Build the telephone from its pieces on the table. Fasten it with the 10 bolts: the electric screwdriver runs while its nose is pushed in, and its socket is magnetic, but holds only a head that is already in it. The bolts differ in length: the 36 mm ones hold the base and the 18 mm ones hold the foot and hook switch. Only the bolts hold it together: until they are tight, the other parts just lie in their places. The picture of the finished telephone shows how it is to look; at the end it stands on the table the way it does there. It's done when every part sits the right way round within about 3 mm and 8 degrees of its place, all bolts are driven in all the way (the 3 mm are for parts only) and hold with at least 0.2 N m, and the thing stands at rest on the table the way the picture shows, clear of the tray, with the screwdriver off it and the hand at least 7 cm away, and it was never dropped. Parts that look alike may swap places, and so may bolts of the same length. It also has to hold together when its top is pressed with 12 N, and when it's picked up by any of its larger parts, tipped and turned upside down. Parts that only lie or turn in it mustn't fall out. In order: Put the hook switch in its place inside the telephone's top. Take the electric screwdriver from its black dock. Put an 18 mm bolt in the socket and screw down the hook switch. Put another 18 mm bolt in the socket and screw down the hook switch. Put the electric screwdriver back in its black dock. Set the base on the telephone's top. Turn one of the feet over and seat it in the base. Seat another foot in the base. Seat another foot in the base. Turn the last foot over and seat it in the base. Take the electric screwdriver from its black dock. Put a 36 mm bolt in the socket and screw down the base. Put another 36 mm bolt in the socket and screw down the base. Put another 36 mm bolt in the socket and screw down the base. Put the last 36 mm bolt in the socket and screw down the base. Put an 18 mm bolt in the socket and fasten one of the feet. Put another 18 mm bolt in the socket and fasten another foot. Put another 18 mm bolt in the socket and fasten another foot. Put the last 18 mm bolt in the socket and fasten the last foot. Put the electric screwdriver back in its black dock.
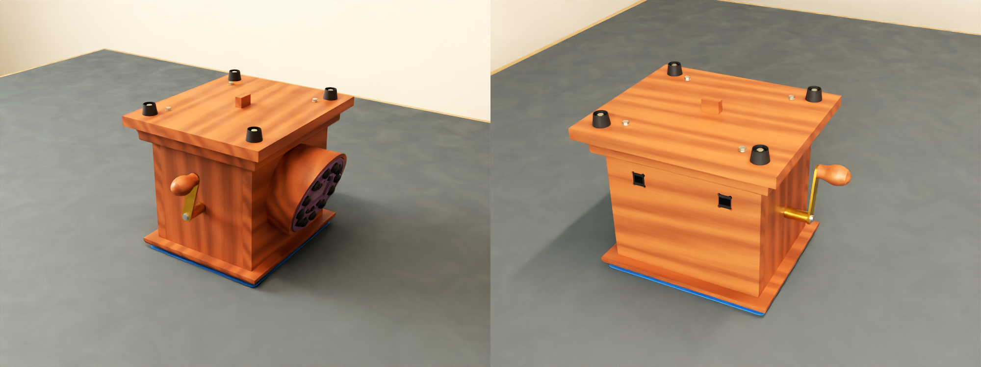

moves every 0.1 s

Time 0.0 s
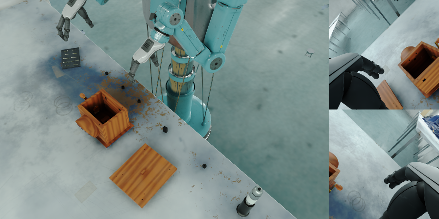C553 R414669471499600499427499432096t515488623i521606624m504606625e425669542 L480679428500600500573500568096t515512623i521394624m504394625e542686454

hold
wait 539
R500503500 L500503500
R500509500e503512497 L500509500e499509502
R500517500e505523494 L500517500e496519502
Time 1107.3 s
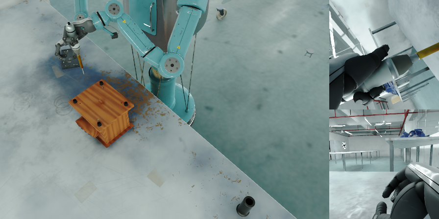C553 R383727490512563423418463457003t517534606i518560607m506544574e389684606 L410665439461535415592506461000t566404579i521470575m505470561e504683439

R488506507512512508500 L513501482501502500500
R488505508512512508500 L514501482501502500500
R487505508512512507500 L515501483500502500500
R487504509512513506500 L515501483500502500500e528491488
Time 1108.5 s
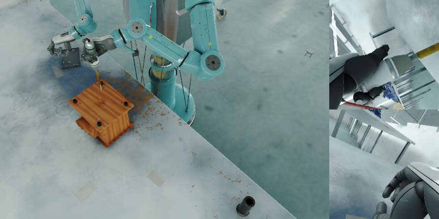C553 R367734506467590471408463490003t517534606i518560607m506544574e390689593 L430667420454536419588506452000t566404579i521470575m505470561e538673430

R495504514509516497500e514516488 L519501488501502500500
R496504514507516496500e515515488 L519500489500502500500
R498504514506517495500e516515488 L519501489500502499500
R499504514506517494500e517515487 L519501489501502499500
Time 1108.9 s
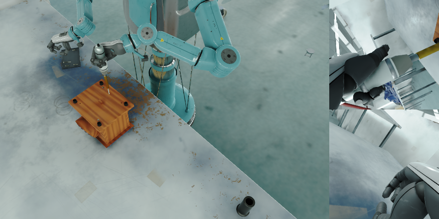C553 R365736512468594489406468508003t517534606i518560607m506544574e396695589 L438667415451536420586506450000t566404579i521470575m505470561e551666430

R500504513506517494500e517514486 L518501490501502500500
R502504513504516493500e518513486 L516503492
R503504512503516493500e518512487 L514505494500501499500
R503505510501517492500e519512486 L512505495500501499500
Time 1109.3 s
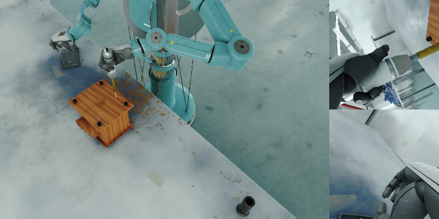C553 R366738518476597502407477529003t517534606i518560607m506544574e404701583 L445668412450536422585506448000t566404579i521470575m505470561e560659431

R504505509500517492500e519511485 L510505496
R505504508499516492500e519510486 L507506497501501500500
R506505507498516492500e519509486 L504505498
R505507505497515493500e519508486 L502505499
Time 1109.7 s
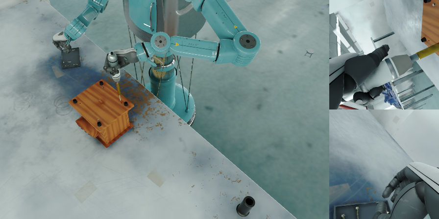C553 R368740522489599504415489551003t517534606i518560607m506544574e412705578 L448671411449537422584506447000t566404579i521470575m505470561e564655433

R505511504498512494500e519507487 L501505499
R503515503499508497500e519507490 L501504500
R502517502499505498500e517506492
R501515501 L500501501
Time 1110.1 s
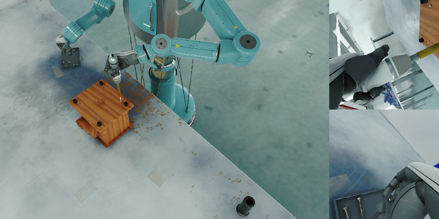C553 R370745523496600503421495562003t517534606i518560607m506544574e419708573 L448672410449537422584506447000t566404579i521470575m505470561e565656433

R500510500e509502497
R500505500
L501500500
hold
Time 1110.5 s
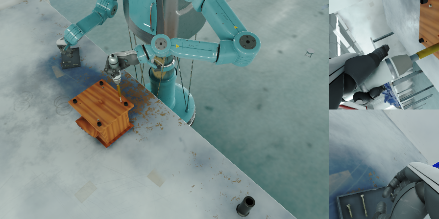C553 R370748523497600503422496562003t517534606i518560607m506544574e422708573 L448673411449537422584506447000t566404579i521470575m505470561e565656433

hold
hold
hold
hold
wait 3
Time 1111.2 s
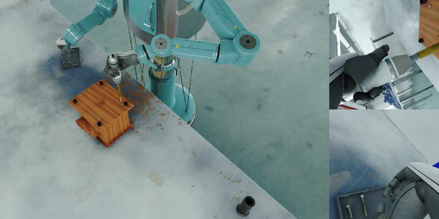C553 R370748523496600503422496562003t517534606i518560607m506544574e422708573 L448673411449537422584506447000t566404579i521470575m505470561e565656433

hold
hold
hold
hold
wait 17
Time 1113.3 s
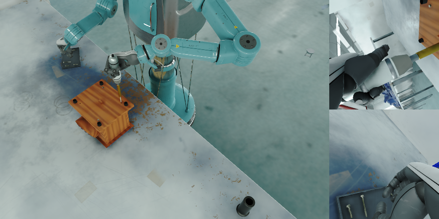C553 R370748523496600503422496562003t517534606i518560607m506544574e422708573 L448673411449537422584506447000t566404579i521470575m505470561e565656433

hold
hold
hold
hold
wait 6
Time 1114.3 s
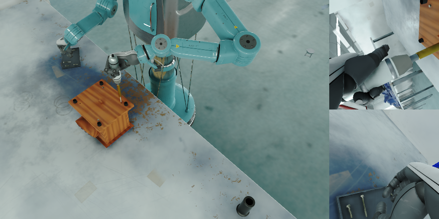C553 R370748523496600503422496562003t517534606i518560607m506544574e422708573 L448673411449537422584506447000t566404579i521470575m505470561e565656433

hold
hold
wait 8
L500500500
L500501500
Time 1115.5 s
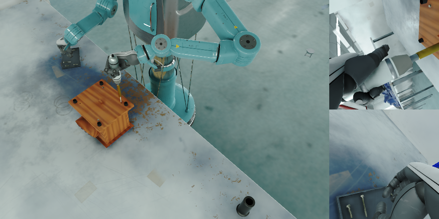C553 R370748523496600503422496562003t517534606i518560607m506544574e422708573 L448673410449537422584506447000t566404579i521470575m505470561e565656433

L500502500
L501502500
L501502500
hold
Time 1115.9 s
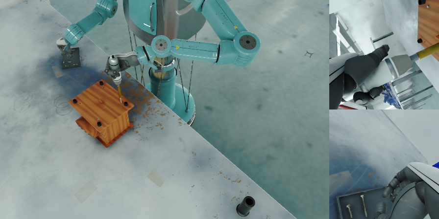C553 R370748523496600503422496562003t517534606i518560607m506544574e422708573 L448674410449537422584506447000t566404579i521470575m505470561e565656433

L500501500
L500501500
L500502500
hold
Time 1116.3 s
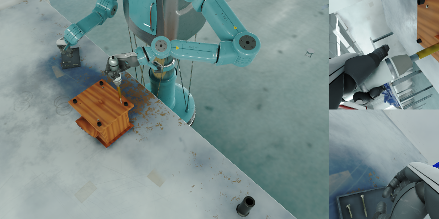C553 R370748523496600503422496562003t517534606i518560607m506544574e422708573 L448675410449537422584506447000t566404579i521470575m505470561e565657433

L500502501
L500503501
L500503500
L501504500
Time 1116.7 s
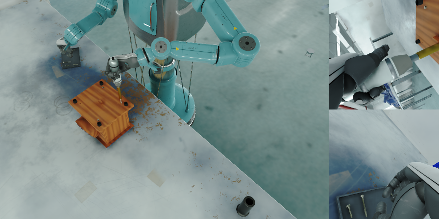C553 R370748523496600503422496562003t517534606i518560607m506544574e422708573 L448676410449537422585506447000t566404579i521470575m505470561e565658434

L501504501
L500504501
L500505500
L500505500
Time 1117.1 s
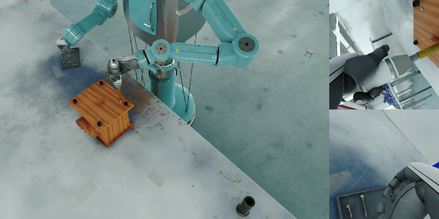C553 R370748523496600503422496562003t517534606i518560607m506544574e422708573 L448678410449537422584506447000t566404579i521470575m505470561e565659434

L500505500
L500504500
L501504500
L501504500
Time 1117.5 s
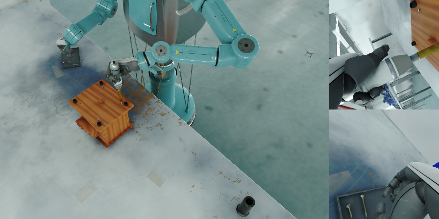C553 R370748523496600503422496562003t517534606i518560607m506544574e422708573 L448680410449537422584506447000t566404579i521470575m505470561e565660434

L500503500
hold
L500500501
hold
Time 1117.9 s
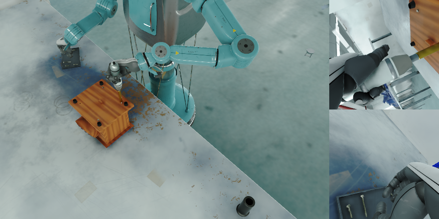C553 R370748523496600503422496562003t517534606i518560607m506544574e422708573 L448681410449537422584506447000t566404579i521470575m505470561e565661435

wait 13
L500500500
hold
L500501500
L500503500
L500504500
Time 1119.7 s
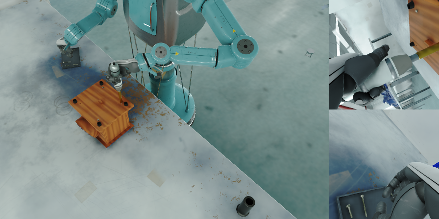C553 R370748523496600503422496562003t517534606i518560607m506544574e422708573 L448682410449537422584506447000t566404579i521470575m505470561e565661435

L501504500
L501506500
L500507500
L500507500
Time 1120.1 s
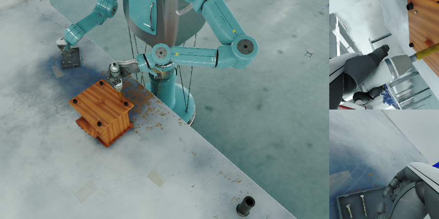C553 R370748523496600503422496562003t517534606i518560607m506544574e422708573 L448683410449537423584506447000t566404579i521470575m505470561e565661435

hold
hold
hold
L500505500
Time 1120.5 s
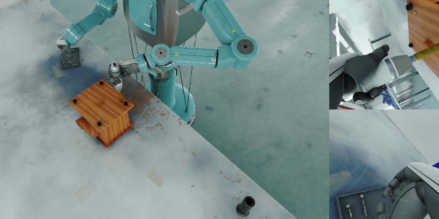C553 R370748523496600503422496562003t517534606i518560607m506544574e422708573 L448683410449537423584506447000t566404579i521470574m505470561e565662435

hold
hold
hold
L500505499
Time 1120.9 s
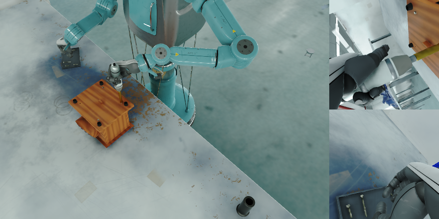C553 R370748523496600503422496562003t517534606i518560607m506544574e422708573 L448683410449537423584506447000t566404579i521470574m505470561e565662435

hold
hold
L500506500
hold
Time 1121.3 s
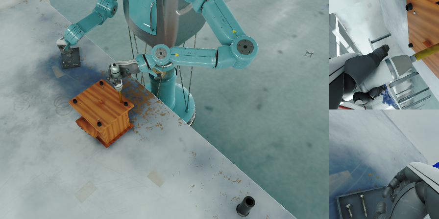C553 R370748523496600503422496562003t517534606i518560607m506544574e422708573 L448683410449537423584506447000t566404579i521470574m505470561e565662435

hold
hold
hold
hold
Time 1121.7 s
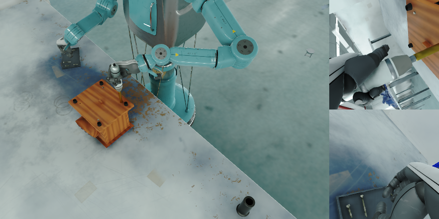C553 R370748523496600503422496562003t517534606i518560607m506544574e422708573 L448683410449537423584506447000t566404579i521470574m505470561e565662435

hold
hold
L500506499
hold
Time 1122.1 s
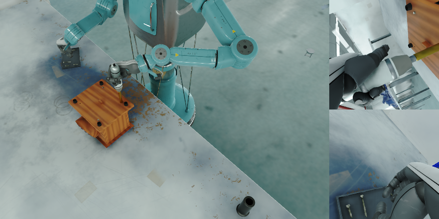C553 R370748523496600503422496562003t517534606i518560607m506544574e422708573 L448683410449537423584506447000t566404579i521470574m505470561e565662435

hold
hold
hold
hold
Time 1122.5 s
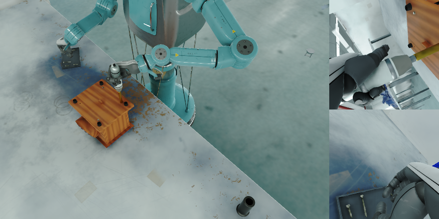C553 R370748523496600503422496562003t517534606i518560607m506544574e422708573 L448684410449537423584506447000t566404579i521470574m505470561e565662435

L500506500
hold
hold
hold
